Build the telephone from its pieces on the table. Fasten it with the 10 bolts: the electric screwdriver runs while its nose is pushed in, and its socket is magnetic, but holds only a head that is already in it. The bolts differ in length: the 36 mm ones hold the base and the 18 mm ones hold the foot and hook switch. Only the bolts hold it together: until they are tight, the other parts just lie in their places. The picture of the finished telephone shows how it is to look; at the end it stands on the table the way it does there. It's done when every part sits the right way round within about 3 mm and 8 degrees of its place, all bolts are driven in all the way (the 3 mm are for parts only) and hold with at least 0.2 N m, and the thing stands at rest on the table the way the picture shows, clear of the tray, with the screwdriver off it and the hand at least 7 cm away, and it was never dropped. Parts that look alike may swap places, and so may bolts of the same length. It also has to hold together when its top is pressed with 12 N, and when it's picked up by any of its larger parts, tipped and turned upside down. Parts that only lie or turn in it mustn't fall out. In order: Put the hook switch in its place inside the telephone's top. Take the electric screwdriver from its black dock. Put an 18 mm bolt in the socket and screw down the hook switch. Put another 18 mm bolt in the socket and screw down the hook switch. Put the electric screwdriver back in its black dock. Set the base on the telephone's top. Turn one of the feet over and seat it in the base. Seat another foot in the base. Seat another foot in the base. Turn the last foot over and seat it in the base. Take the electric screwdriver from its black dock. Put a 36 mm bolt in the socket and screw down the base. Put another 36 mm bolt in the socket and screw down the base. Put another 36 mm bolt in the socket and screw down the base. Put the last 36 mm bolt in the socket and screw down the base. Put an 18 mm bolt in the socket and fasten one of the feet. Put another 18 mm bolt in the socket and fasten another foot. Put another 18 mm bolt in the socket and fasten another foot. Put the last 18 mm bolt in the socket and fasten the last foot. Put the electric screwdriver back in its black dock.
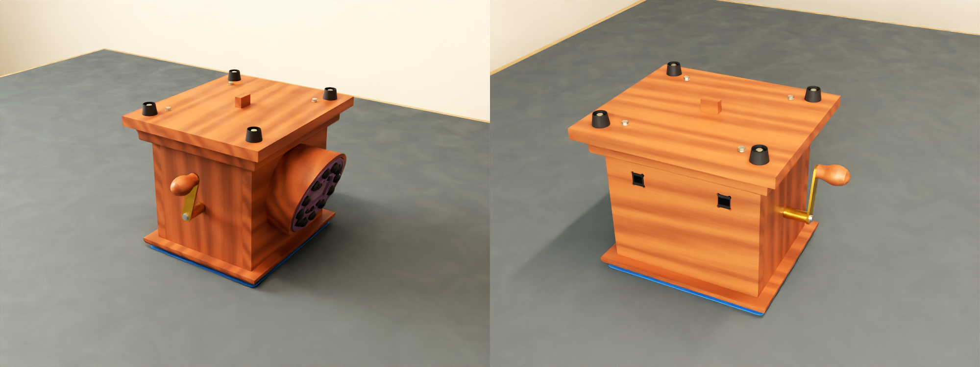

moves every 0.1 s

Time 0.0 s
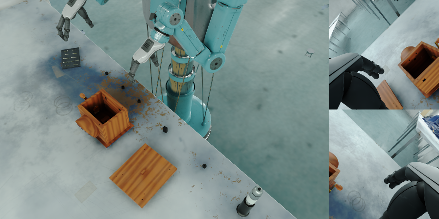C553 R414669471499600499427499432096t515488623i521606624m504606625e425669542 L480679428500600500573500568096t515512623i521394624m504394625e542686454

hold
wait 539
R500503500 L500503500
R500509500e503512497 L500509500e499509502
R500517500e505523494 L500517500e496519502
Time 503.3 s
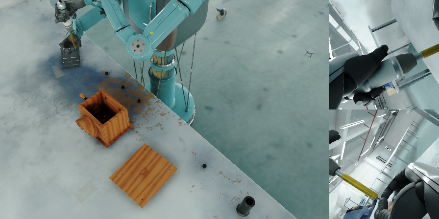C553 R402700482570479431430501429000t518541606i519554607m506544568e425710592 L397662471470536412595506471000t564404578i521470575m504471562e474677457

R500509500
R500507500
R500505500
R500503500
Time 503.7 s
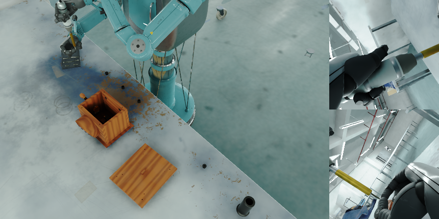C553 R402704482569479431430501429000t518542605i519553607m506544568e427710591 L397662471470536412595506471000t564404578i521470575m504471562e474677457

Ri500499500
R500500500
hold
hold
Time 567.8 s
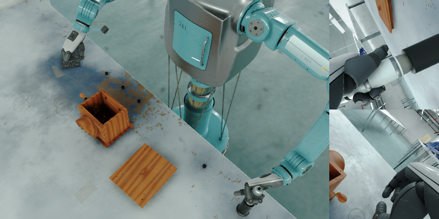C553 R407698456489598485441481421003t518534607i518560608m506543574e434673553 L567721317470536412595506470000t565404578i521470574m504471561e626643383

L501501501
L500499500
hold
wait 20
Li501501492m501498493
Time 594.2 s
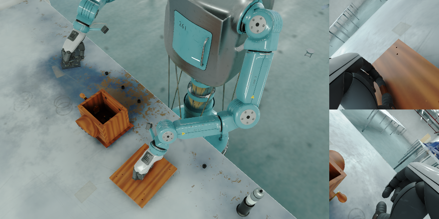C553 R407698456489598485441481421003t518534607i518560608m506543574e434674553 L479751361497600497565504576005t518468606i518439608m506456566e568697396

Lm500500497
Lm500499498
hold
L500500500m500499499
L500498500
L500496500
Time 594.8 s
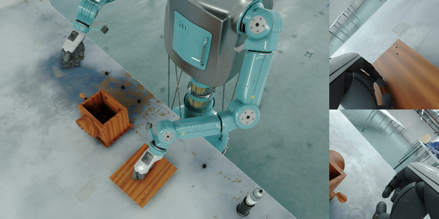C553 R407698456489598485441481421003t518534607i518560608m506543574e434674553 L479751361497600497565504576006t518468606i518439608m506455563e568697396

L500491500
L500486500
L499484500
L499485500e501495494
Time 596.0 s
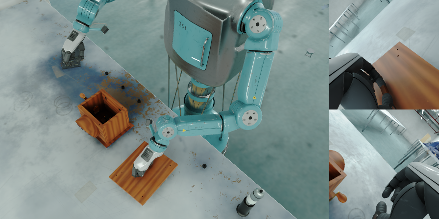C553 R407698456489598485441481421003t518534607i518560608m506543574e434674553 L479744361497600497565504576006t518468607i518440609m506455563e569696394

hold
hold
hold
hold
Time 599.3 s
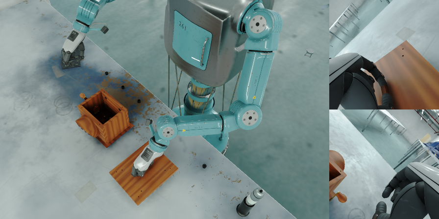C553 R407698456489598485441481421003t518534607i518560608m506543574e434674553 L479744361497600497565504576005t517468607i520440609m506455563e569696394

hold
hold
hold
hold
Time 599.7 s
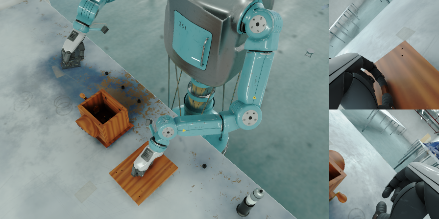C553 R407698456489598485441481421003t518534607i518560608m506543574e434674553 L479744361497600497565504576005t517468607i520440609m506455563e569696394

L499494501
L498489502500501500500
L496483504501503500500
L493480507501506500500
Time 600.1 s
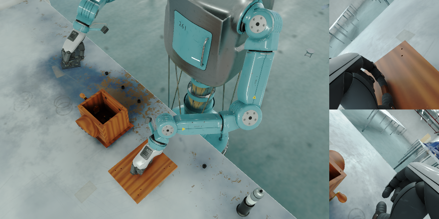C553 R407698456489598485441481421003t518534607i518560608m506543574e434674553 L478742361497600497566504575005t518468607i520440609m506455563e568695393

L489479511501509500500
L486479514500510500500
L485480515501511501500t502489494
L486480515501512501500
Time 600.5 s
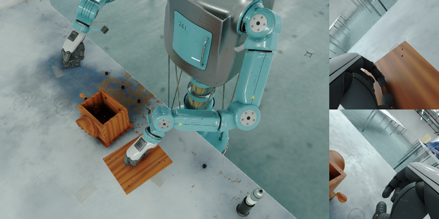C553 R407698456489598485441481421003t518534607i518560608m506543574e434674553 L473733367497600499576503565005t518468607i520440609m506455563e565693391

L487481515501512500500
L486480515501511500500
L486480515501511500500
L486479515501512500500
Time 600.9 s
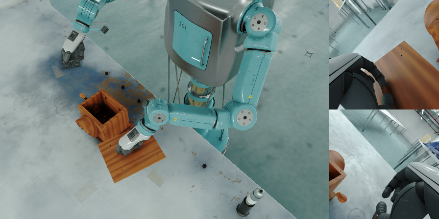C553 R407698456489598485441482421003t518534607i518560608m506543574e434674553 L467725373497600500586503551005t518468607i520440609m506455563e561690389

L487480515501512500500
L487480515501512500500
L487481515501511500500
L487481516501511500500
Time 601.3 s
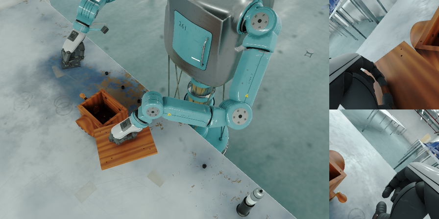C553 R407698456489598485441481421003t518534607i518560608m506543574e434674553 L461718379497600502593502536005t518468607i520440609m506455563e556686388

L488482516501511500500t502489494
L489483516501512500500
L489487515501512500500
L489490515501511500500
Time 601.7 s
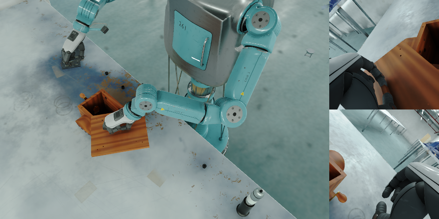C553 R407698456489598485441481421003t518534607i518560608m506543574e434674553 L456712386498600504598501520005t518468607i520440609m506455563e551683387

L489494515501511500500
L490497515501511500500
L493498511501508500500
hold
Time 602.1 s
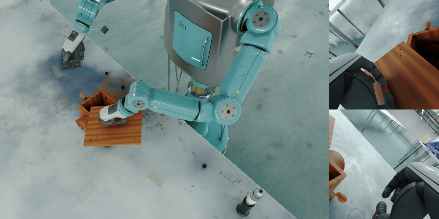C553 R407698456489598485441482421003t518534607i518560608m506543574e434674553 L452711392499600505600501505005t518468607i520440609m506455563e546681388

hold
L500498500
hold
hold
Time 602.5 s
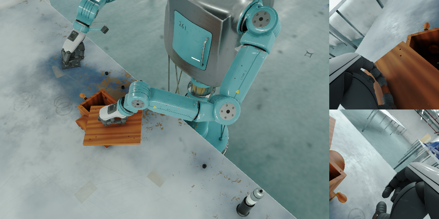C553 R407698456489598485441481421003t518534607i518560608m506543574e434674553 L452711392499600505600501505005t519468607i520440609m506455563e546681388

hold
hold
Lt502489494
hold
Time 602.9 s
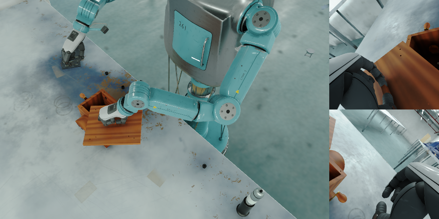C553 R407698456489598485441481421003t518534607i518560608m506543574e434674553 L452711392499600505600501505005t519468607i520440609m506455563e546681388

hold
hold
Li500512492
hold
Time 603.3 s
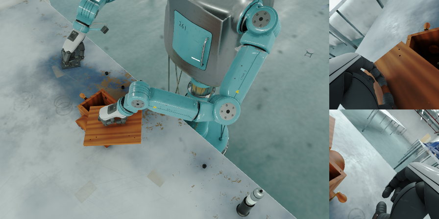C553 R407698456489598485441481421003t518534607i518560608m506543574e434674553 L452711392499600505600501505006t519468607i520440609m506455563e546681388

hold
hold
Li502511493
hold
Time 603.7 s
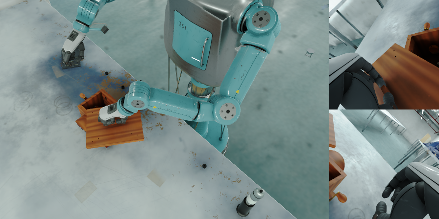C553 R407698456489598485441481421003t518534607i518560608m506543574e434674553 L452711392499600505600501505006t520468607i518440609m506455563e546681388

hold
hold
hold
hold
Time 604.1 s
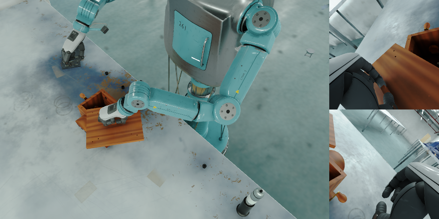C553 R407698456489598485441481421003t518534607i518560608m506543574e434674553 L452711392499600505600501505006t520468607i518440609m506455563e546681388

Lt500488493
hold
hold
hold
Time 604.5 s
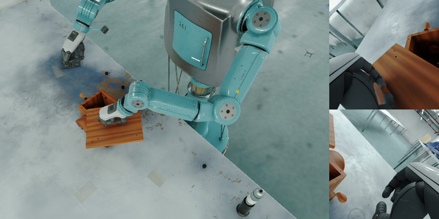C553 R407698456489598485441481421003t518534607i518560608m506543574e434674553 L452711392499600505600501505006t520468607i518440609m506455563e546681388

hold
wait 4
Lt500488493
Li503512493
hold
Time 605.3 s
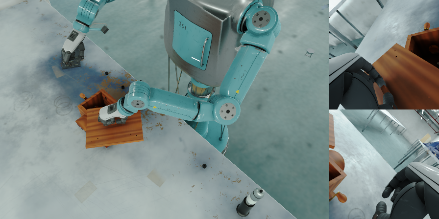C553 R407698456489598485441481421003t518534607i518560608m506543574e434674553 L452711392499600505600501505006t520468607i519440609m506455563e546681388

hold
Lt500489493
hold
Li500512492
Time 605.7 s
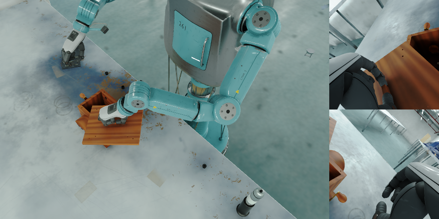C553 R407698456489598485441481421003t518534607i518560608m506543574e434674553 L452711392499600505600501505005t518468607i521440609m506455563e546681388

hold
Lt501489494
hold
hold
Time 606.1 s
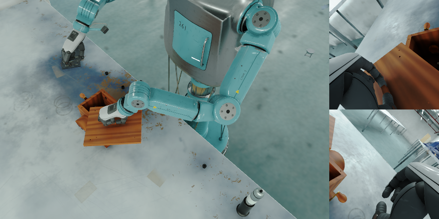C553 R407698456489598485441481421003t518534607i518560608m506543574e434674553 L452711392499600505600501505006t519468607i519440609m506455563e546681388

hold
hold
hold
hold
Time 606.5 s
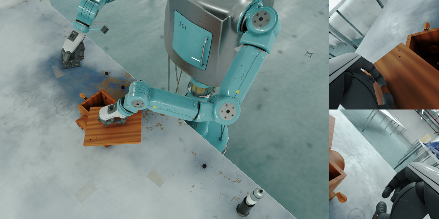C553 R407698456489598485441481421003t518534607i518560608m506543574e434674553 L452711392499600505600501505006t519468607i519440609m506455563e546681388

hold
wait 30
L500498500500501500500
L499497502500502500500
L497497505500504500500
